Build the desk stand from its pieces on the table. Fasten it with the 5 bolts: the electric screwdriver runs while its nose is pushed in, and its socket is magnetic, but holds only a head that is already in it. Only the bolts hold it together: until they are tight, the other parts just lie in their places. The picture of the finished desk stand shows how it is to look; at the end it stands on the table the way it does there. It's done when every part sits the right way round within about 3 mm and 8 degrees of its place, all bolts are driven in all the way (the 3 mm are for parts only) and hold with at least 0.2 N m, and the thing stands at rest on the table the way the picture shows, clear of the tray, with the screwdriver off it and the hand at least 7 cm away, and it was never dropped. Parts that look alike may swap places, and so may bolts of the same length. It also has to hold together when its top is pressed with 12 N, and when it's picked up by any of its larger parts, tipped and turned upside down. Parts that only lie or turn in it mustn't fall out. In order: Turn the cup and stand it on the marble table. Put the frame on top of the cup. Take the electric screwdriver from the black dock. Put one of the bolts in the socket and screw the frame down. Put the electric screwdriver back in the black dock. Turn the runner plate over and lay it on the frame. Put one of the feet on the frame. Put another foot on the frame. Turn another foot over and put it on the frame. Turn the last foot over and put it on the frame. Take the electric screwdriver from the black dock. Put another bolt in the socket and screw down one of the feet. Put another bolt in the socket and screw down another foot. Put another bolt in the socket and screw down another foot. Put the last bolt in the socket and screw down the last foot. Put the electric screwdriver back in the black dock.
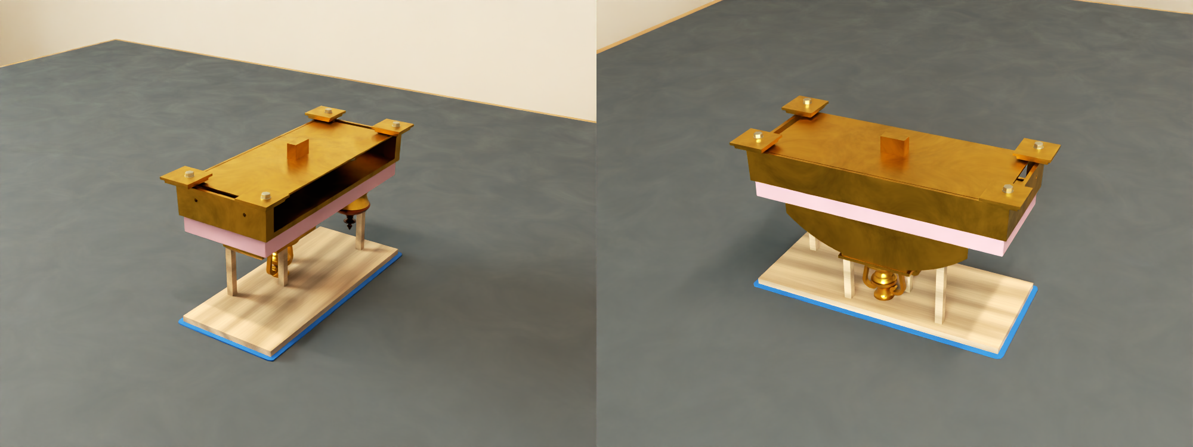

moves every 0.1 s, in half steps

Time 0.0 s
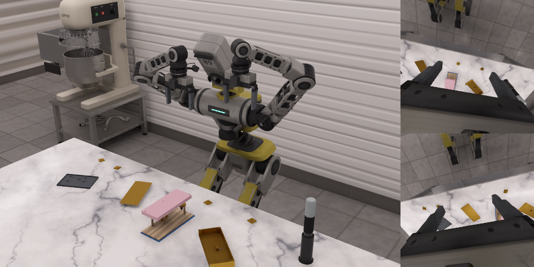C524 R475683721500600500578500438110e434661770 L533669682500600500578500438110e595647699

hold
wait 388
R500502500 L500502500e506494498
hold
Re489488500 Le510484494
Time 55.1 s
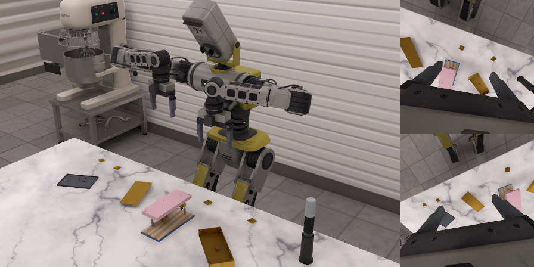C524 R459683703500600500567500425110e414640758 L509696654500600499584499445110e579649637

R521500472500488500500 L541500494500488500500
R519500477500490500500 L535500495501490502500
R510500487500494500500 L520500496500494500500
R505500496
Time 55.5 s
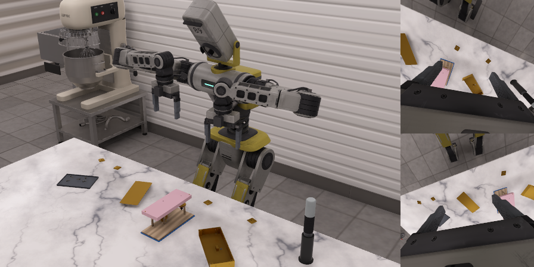C524 R463683699500600500571500430110e416640752 L516696653500600500587500451110e586652639

L501500502
R500500500
hold
hold
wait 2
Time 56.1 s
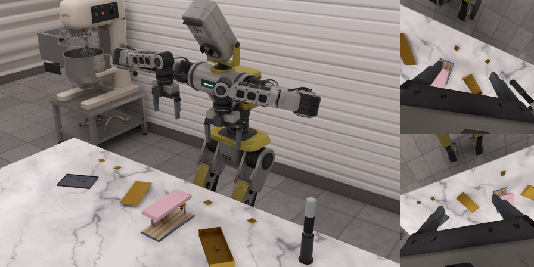C524 R463683698500600500572500430110e416640752 L516696654500600499587499451110e586651639

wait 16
L500500500500500500490
L491504495
L480512489500502500500
L461522479500504500500
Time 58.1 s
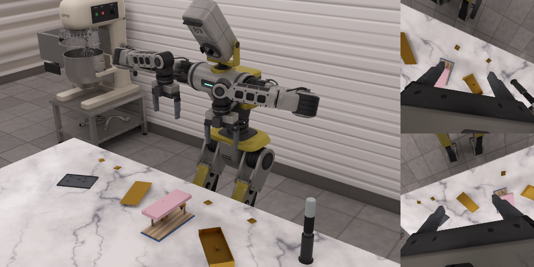C524 R463683698500600500572500430110e416640752 L514697652500600499587500451100e584651638

L442530469500504500500
L431536461500506500500
L425540457500506500500
L422542456500506500500e430502487
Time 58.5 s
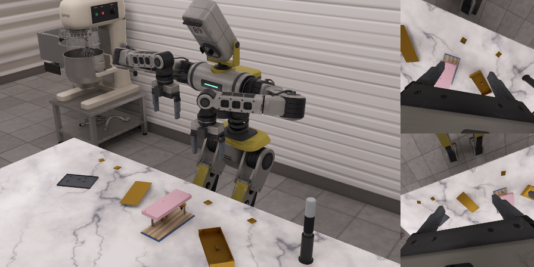C524 R463683698500600500572500430110e416640752 L500704645501600500585499447100e571652635

L422544456499508503500
L420546457499508503500
L420548457498506501500
L419548455498506501500
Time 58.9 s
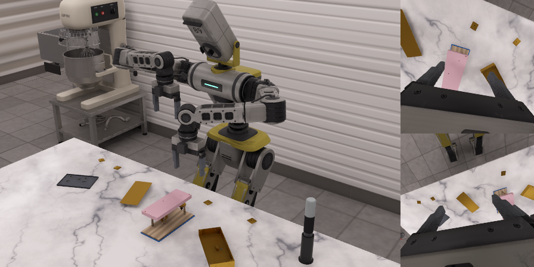C524 R463683698500600500572500430110e416640752 L483714635501600500582499443100e555655633

L421546454499508503500
L429544457
L438540463501504502500
L457536474500504500500
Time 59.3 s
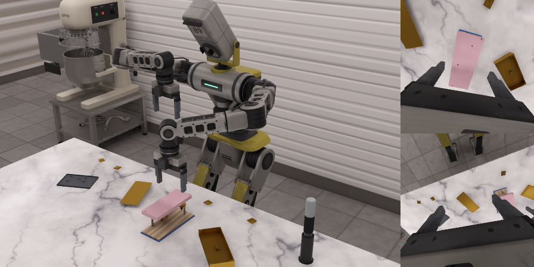C524 R463683698500600500572500430110e416640752 L470723627501600500580500440100e539660635

L480532487498502501500
L493522494
L499514498
L500506500
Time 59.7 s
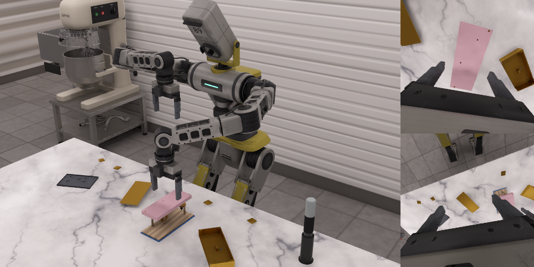C524 R463683698500600500572500430110e416640752 L465729624500600500579499439100e536663636

L502504499
hold
hold
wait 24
L500506500
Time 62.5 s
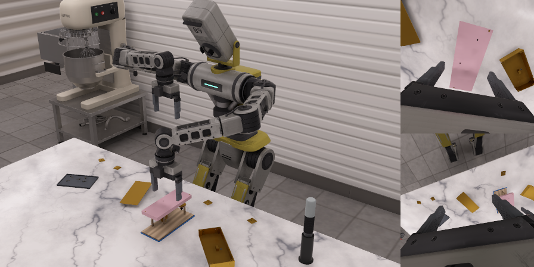C524 R463683698500600500572500430110e416640752 L465729624500600499579500439100e536663636

L500518500
L500530500e496506501
L500540500
L500538500
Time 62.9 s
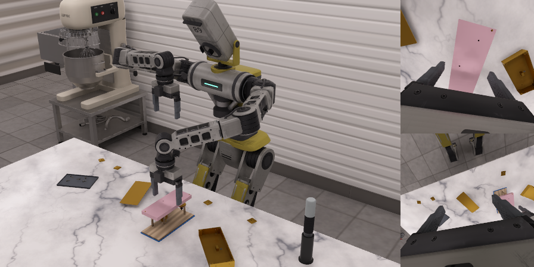C524 R463683698500600500572500430110e416640752 L465735624500600500579500439100e535665636

L501530502
L501518502
L499510503
hold
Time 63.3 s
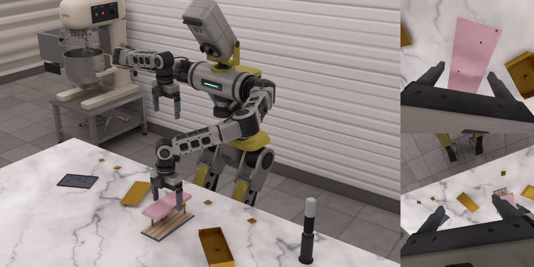C524 R463683698500600500572500430110e416640752 L465740625500600500579500439100e535667636

L500502500
L502502499500500500460
L500502500500500500460
L500500500500500500460
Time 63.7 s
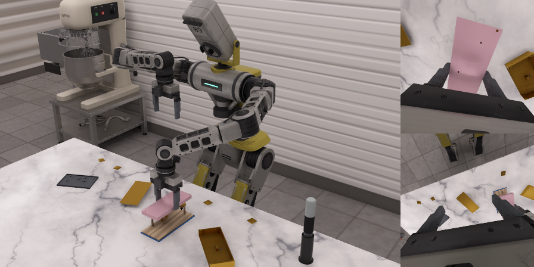C524 R463683698500600500572500430110e416640752 L466740625500600499579499439074e535668636

L500500500500500500490
L500500500500500500490
L500500500500500500490
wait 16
L500498500
L498486501
L497470503
L499452520500490500500
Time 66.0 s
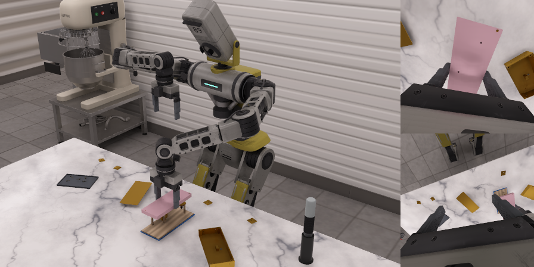C524 R463683698500600500572500430110e416640752 L465738625500600499579499439074e535667636

L500438543500476500500
L502458570500458500500
L503484587501446502500
L502504592500446500500
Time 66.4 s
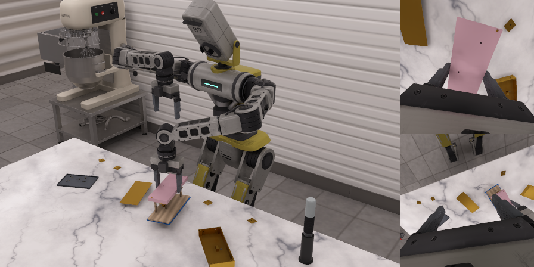C524 R463683698500600500572500430110e416640752 L466732638500600499593500464074e537662636

L500510580500454500500
L499522550502474499500
L500530517503490501500
L500524500
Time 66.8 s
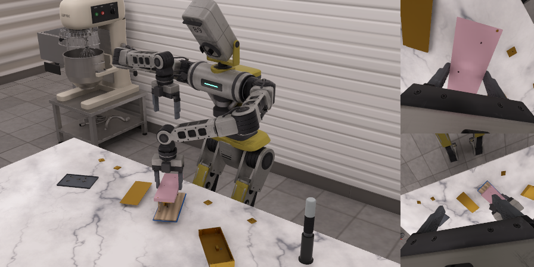C524 R463683698500600500572500430110e416640752 L466737650500600500599500485074e535665636

L499514498500500500500
L498504501
L501502502
L501500502e498496501
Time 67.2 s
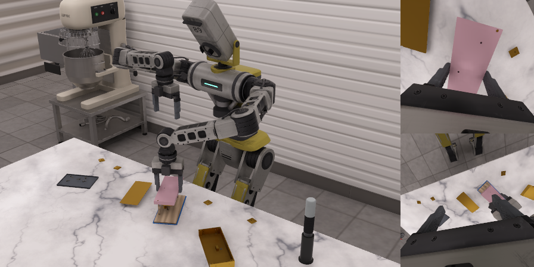C524 R463683698500600500572500430110e416640752 L466740649500600500599500485074e534666636

hold
L503502501
hold
hold
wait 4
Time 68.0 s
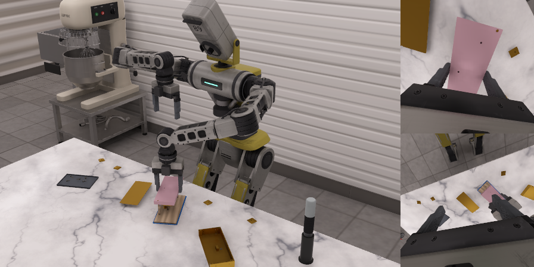C524 R463683698500600500572500430110e416639752 L466740649500600500599500485074e534665636

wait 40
L503502501500500500526
L503508501
hold
L500502500
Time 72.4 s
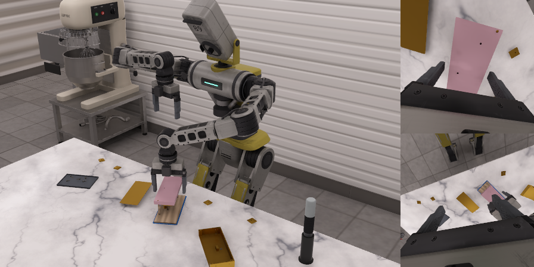C524 R463683698500600500572500430110e416639752 L466741650500600500599500485100e534666637

hold
L500492500
L500480500500500500460
L504468490500498500460
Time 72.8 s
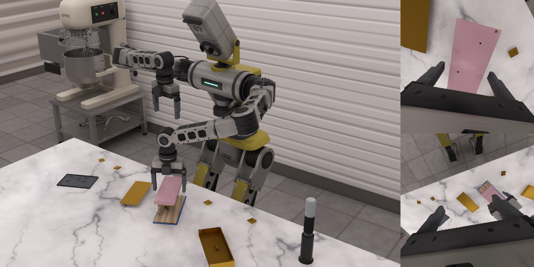C524 R463683698500600500572500430110e416639752 L466739649500600499599500485091e534665636

L514460477500496500460
L532466451498492501490
L543474429499490503490
L553492418500488500490
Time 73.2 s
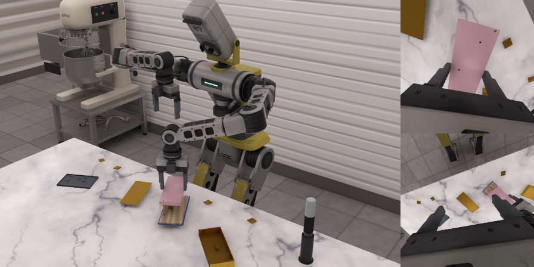C524 R463683698500600500572500430110e416639752 L472734640500600499600500490074e542663634

L555498416500488500500
L554502420500488500500
L552504419500486500500
L552506419500486500500
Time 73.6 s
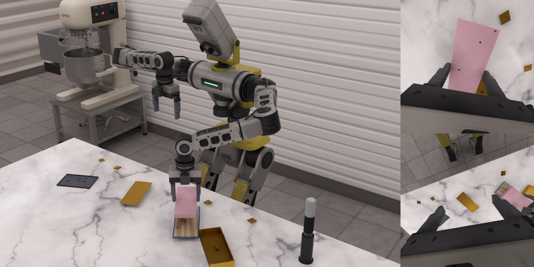C524 R463683698500600500572500430110e416639752 L483736622499600500600501499074e553664633

L559506416499486498500
L566522413499486498465e532504500
L496502506500502500500
hold
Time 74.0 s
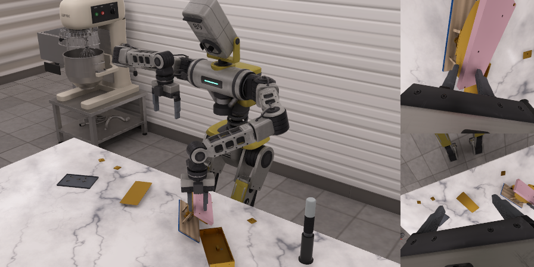C524 R464683698500600500572500430110e416638752 L490734610498600499600502505030e558663632

L477508533501504497500
hold
hold
hold
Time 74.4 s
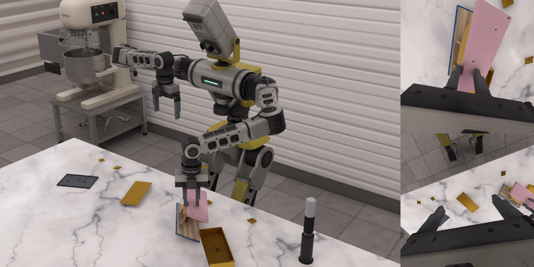C524 R463683698500600500572500430110e416638752 L487734614498600500600502503030e556663632

hold
hold
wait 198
L501508502501500497500
L499508503500500496500
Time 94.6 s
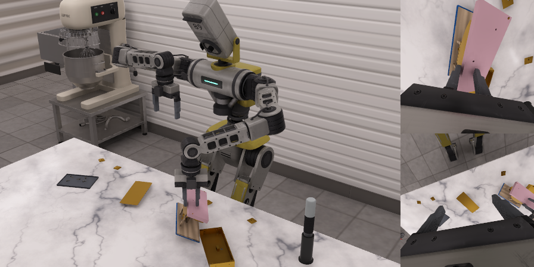C524 R463683698500600500572500430110e416638752 L487734614499600500600501504030e556663632

L496508501501500491500
L493508503499500487500
L490510502500500485500
L488510503501500482500
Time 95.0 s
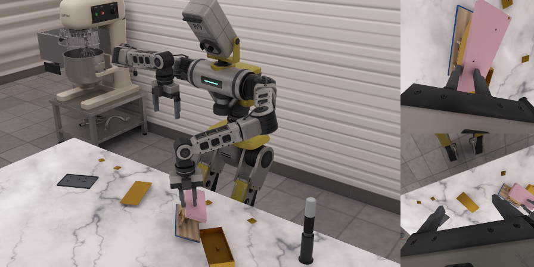C524 R463683698500600500572500430110e416638752 L485735614508600500600492504030e550663633

L486512503501500480500
L486512502501500480500
L486514502500500478500
L485514500500500478500
